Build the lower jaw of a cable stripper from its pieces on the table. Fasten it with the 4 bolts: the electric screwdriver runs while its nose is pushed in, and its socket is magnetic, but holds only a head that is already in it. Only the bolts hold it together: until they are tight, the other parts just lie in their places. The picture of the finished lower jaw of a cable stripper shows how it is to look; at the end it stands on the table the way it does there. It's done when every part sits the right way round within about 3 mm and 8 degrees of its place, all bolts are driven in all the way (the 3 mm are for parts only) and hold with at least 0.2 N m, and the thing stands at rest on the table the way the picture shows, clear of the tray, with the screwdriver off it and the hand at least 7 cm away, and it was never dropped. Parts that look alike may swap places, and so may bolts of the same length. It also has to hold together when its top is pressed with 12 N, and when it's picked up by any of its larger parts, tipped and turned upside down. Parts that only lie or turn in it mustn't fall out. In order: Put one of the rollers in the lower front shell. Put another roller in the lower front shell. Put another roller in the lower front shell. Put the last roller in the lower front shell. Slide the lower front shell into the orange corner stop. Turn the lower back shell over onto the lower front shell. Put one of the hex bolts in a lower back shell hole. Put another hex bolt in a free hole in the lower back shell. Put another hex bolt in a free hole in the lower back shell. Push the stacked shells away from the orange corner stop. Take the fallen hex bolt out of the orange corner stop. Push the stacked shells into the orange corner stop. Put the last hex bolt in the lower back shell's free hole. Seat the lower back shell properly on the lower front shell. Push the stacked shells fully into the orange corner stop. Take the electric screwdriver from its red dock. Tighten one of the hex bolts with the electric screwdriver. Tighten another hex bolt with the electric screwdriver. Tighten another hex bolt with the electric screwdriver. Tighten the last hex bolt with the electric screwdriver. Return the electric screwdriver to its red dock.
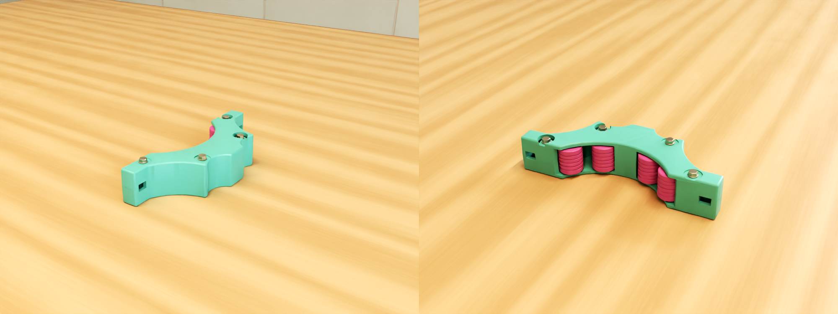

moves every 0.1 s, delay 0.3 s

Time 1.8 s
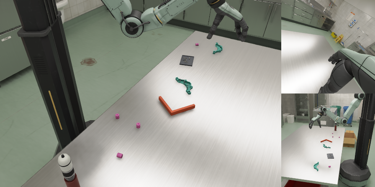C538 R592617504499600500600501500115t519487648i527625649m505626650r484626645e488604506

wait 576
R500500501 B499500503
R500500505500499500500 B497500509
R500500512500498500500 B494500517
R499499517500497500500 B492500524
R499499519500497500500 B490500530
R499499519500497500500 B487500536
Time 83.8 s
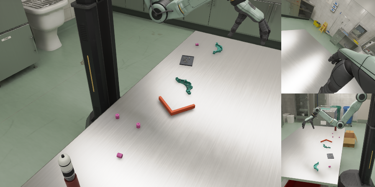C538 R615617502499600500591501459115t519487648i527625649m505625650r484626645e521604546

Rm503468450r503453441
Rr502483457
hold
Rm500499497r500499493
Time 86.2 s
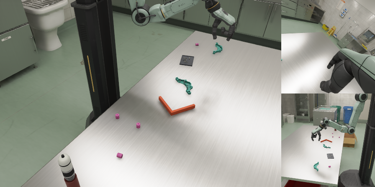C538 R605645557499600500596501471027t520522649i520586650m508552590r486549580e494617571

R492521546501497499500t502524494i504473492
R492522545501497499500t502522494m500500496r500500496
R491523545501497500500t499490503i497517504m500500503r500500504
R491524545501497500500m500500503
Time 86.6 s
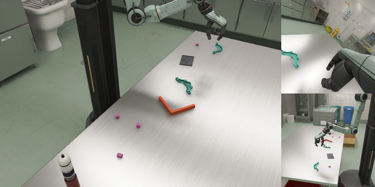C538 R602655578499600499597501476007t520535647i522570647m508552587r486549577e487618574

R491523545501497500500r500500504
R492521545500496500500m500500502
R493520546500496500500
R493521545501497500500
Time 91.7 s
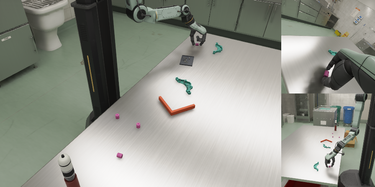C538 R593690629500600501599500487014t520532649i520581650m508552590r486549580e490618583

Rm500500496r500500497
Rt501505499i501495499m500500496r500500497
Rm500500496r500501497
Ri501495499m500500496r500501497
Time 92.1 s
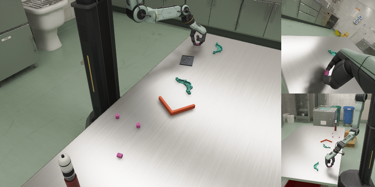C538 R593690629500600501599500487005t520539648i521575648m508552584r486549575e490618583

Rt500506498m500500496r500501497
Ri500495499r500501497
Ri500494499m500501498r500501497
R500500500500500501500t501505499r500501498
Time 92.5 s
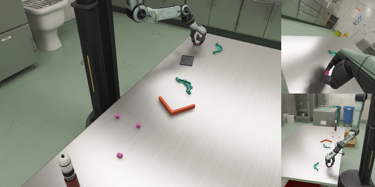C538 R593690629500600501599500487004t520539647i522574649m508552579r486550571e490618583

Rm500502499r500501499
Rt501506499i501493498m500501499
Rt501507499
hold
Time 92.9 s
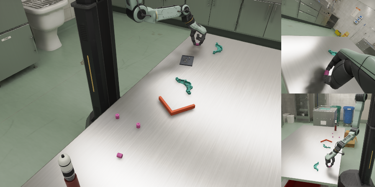C538 R593689629499600501599501487005t520539647i521574649m508553576r486551568e490617583

hold
Rt501508498
Ri501493498
hold
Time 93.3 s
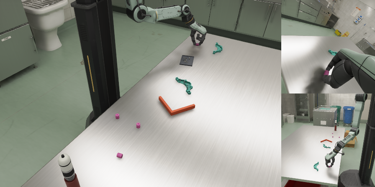C538 R593690629499600501599501487005t520539648i521574649m508554576r486552568e490617583

R500497500
R500493499
R500488495500499500500
R499486489500496500500
R498486479500492500500
R498489470501489500500
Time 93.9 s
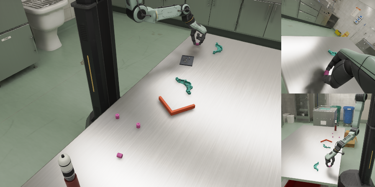C538 R593687629499600501599501488005t520539648i521574649m508554576r486552568e489618583

R498492463501486500500
R497494459500485500500
R497496459500485499500
R497498459500485499500
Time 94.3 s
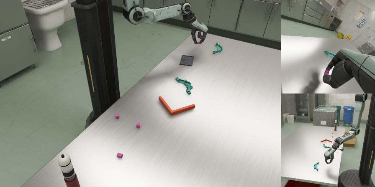C538 R592682619499600501600501501005t520539648i521574649m508554576r486552568e483619577

R497500459499485500500
R497501459499485500500
R497502458499485500500
R497501456499484500500
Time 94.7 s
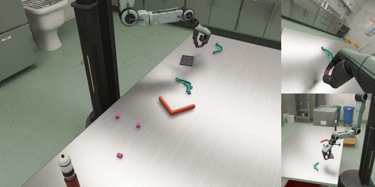C538 R590680600499600502597500525005t520539648i521574649m508554576r486552568e478619574

R497501454499484500500
R498503452500483500500
R498505452500482501500
R498505452499482501500
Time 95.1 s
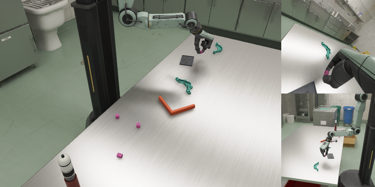C538 R589681581500600501588500547005t520540648i521574649m508554576r486552568e481619572

R497506453499483501500
R497507455499484501500
R498507460499485501500
R499508468499488501500
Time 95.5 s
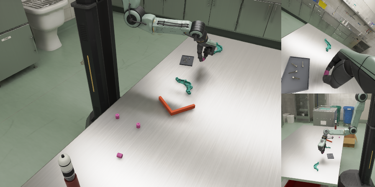C538 R588682563500600502575499567005t520540648i521574649m508554576r486552568e489618567

R499509478499492501500
R499508489499495501500
R499507496
R500505499
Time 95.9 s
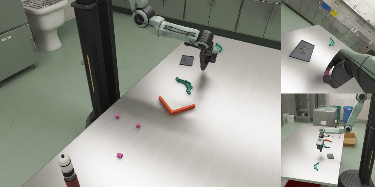C538 R587686544500600502557499582005t520540648i521574649m508554576r486552568e502614556

hold
hold
hold
hold
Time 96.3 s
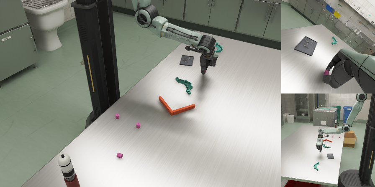C538 R587689542499600501555499584005t520540648i521574649m508554576r486552568e503613555

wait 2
Rt501506499i501494499
R500501500t500502500i500498500
Rt500499500i500500499
Ri500500499
Rt500499500i500501500
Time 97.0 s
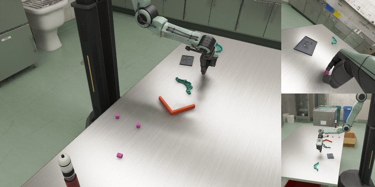C538 R587689542499600501555500584005t520540648i521574649m508554576r486552568e503613555

Ri500501500
Rt500497500i499503500
Rt500496500i499504500
Rt500495500m500500502r500499502
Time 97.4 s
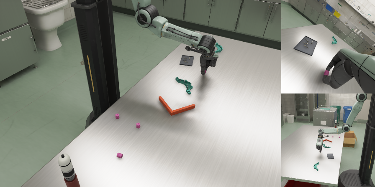C538 R587689542499600501555500584008t520538648i521576649m508554576r486552568e503613555

Rt500496500i499503501m500499507r500499506
Rt500497500i500502501r500497508
Rt500498500m500500506r500498508
Rm500501505r500499505
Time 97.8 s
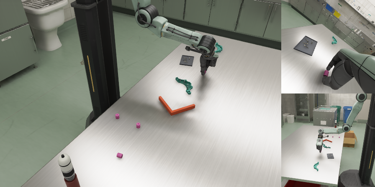C538 R587689542499600501555500584014t519533649i520580649m508554577r486551569e503613555

Rr500500503
Rm500500503r500500502
Ri499500500m500500502
Rm500500502
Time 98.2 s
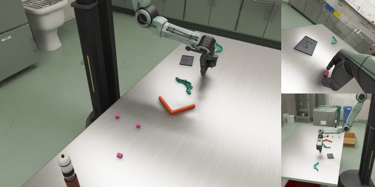C538 R587689542499600501555500584017t519531648i520582650m508553585r486548578e503613555

Rm500500502
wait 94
R500499500
R500498500499502499500
R499498501498505498500
R499497502497508496500
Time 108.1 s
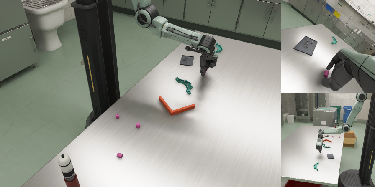C538 R587689542499600501555500584018t519531648i520582650m508553589r486548580e503613555

R500494501495511494500
R499493502494514493500
R499493502493515493500
R499494503493515493500
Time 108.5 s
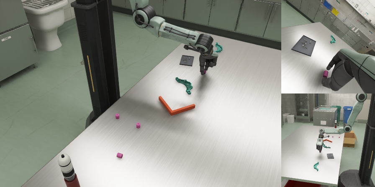C538 R587688542503600497562500578018t519531648i520582650m508553589r486548580e496616560

R500495503492516493500
R500496502492516494500
R500496502492515494500
R500497503491515494500
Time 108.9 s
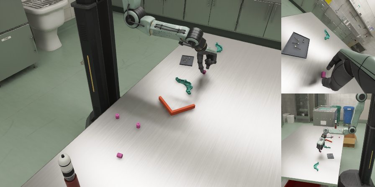C538 R587685543511598485579500562018t519531648i520582650m508553589r486548580e483619569

R500497503490516495500
R500498503490515496500
R501499502491514497500
R502499502491514497500
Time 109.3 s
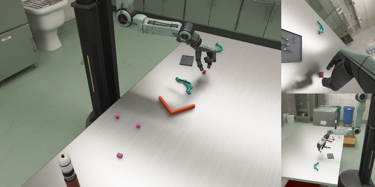C538 R587683543514595472590500543018t519531648i520582650m508553589r486548580e475619573

R501499503491514498500
R501499503491514498500
R502498502491514499500
R503499502491514500500
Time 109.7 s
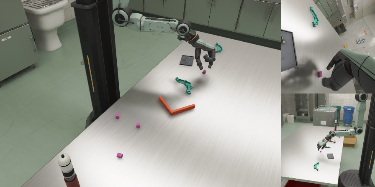C538 R588682543509588454598500519018t519531648i520582650m508553589r486548580e469619574

R503500502490515500500
R503500501490516500500
R502501501490515501500
R502502502490515502500
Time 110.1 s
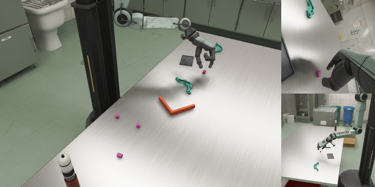C538 R588682543499581441600500497018t519531648i520582650m508553589r486548580e474619573

R503502502490516503500
R503503501490516503500
R503504501491515504500
R503506501493513504500
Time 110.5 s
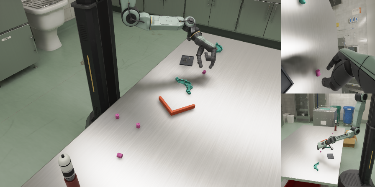C538 R588682544483571432597499474018t519531648i520582650m508553589r486548580e487618575

R502507500494511503500
R501507500496508502500
R500506501
R499504501500501501500
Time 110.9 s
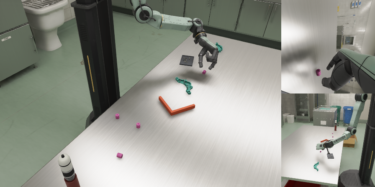C538 R589683544464561429589498454018t519531648i520582650m508553589r486548580e503615580

hold
hold
hold
hold
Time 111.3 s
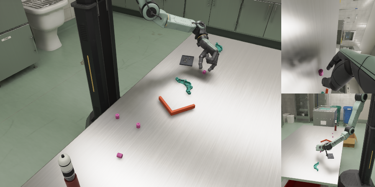C538 R589685544459558429586498449018t519531648i520582650m508553589r486548580e507613581

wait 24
R500501500
R501502501
R501504502500499500500
R500507502500498500500
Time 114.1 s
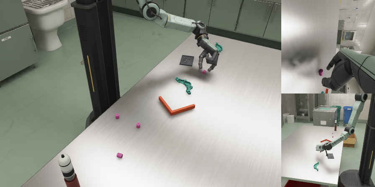C538 R589686544459558429586498449018t519531648i520582650m508553589r486548580e507613581

R499509501500498499500
R500509501
R500509500
R501507500
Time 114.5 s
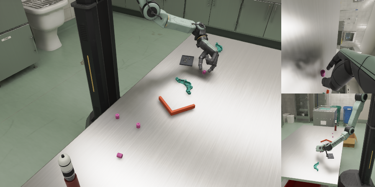C538 R589688545461558428587498451018t519531648i520582650m508553589r486548580e508613581

R500505500
hold
hold
Rt502502500i501497500
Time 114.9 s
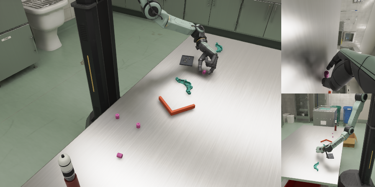C538 R589691545462558428587498451018t518530648i520582650m508553589r486548580e510612581

Rt501501500i500498500
Rt502505500i501494499m500499499r500500499
Rt502509499i501490498m500500496r500500496
Rt502511498i502488497m500500496
Rt502509498i502490498m500500496r500500496
Rt501506498i501492498m500500496r500500497
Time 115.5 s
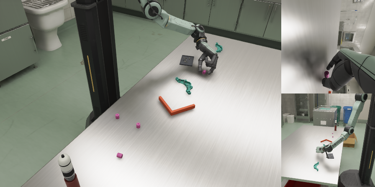C538 R589691545462558428587497451015t518532649i520581650m508552588r486548579e510612581

Rm500500496r500500497
Ri501493498m500500496r500501497
Rt501503500m500500496r500501497
Ri501492498m500500497r500501497
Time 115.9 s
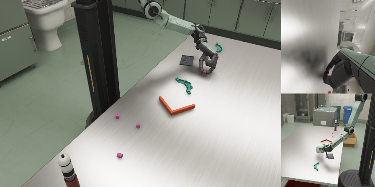C538 R589691545462558428587497451004t519541647i521575649m509553582r486549574e510612581

Rm500501497r500501497
Rt501504499
Ri501492498r500501498
Rr500501499
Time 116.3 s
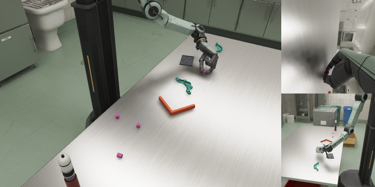C538 R589691545462558428587497451003t519541647i521574649m509553578r486550570e510612581

Rr500501499
R499502500
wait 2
R499500500
R499496501
R498491500501501500500t500505499
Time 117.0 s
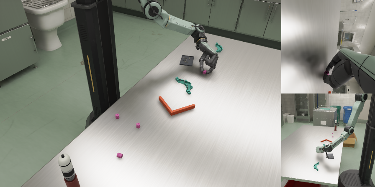C538 R589691545462558428587497451004t519541647i521574649m509554576r486552567e510612581

R498487499502502499500
R497487497503505498500
R496490495504508496500t501507498
R495493493506511494500
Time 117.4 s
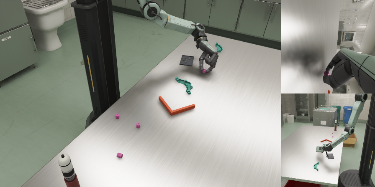C538 R589688545461560430587498450004t519540648i521573649m509554576r486552567e507614581

R493495492507513493500
R492496492507513492500
R491497491506513491500
R491497491506514490500
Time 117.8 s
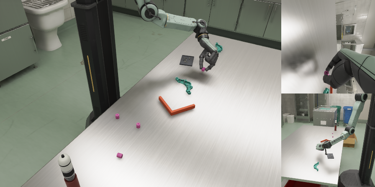C538 R586685543457569442577496437004t519540647i521573649m509554576r486552567e505614579

R492497492506514490500
R492497492505514490500
R491497491504514490500
R490497491504513490500
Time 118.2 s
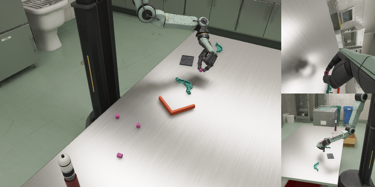C538 R582684539458581459562492422004t519540647i521573649m509554576r486552567e502615576

R490497492504513490500
R490497492503514489500
R491497492502514488500
R490498492501513489500
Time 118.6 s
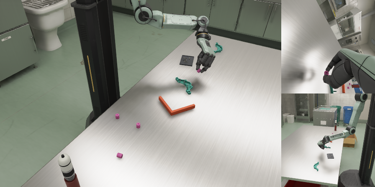C538 R578683536464589473542490410004t519540647i521573649m509554576r486552567e497617574

R490498492500513489500
R490497492500513488500
R489498492499513489500
R489498493498513489500
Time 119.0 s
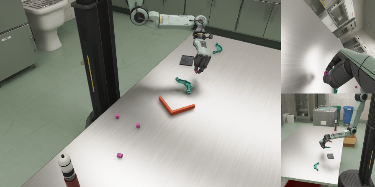C538 R575682533476595482520486403004t519540647i521573649m509554576r486552567e492618573

R489498493498513488500
R489498493498513488500
R489498494497513489500
R489499494496513489500
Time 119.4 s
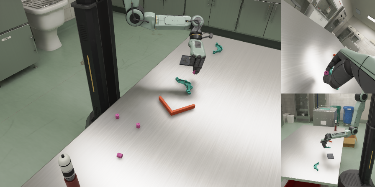C538 R571681530491598483498483401004t519540647i521573649m509554576r486552567e486619573

R489499494495513489500
R489499494494513490500
R490499495494513490500
R491499495493513490500
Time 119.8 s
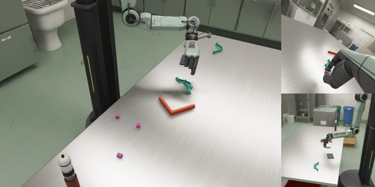C538 R566680527505598478475480405004t519540647i521573649m509554576r486552567e482619573

R490499494492513490500
R490499494492513491500
R490500495492513492500
R491499495491513492500
